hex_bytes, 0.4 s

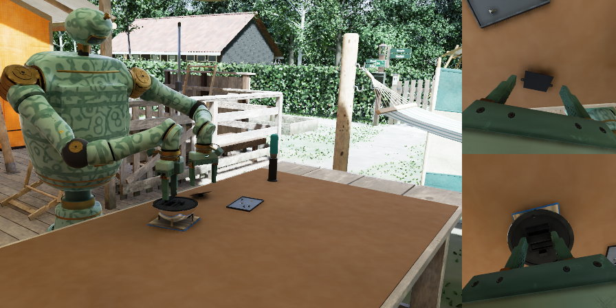R -193 426 1380, 0 100 0, 35 0 94, 47. L -97 452 1644, 0 100 0, -82 0 -57, 88. Base. Camera 522, 1 20 98, 100 -3 0

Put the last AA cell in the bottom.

7FB8018459AD7FB802BA3800800800800800800329800800800
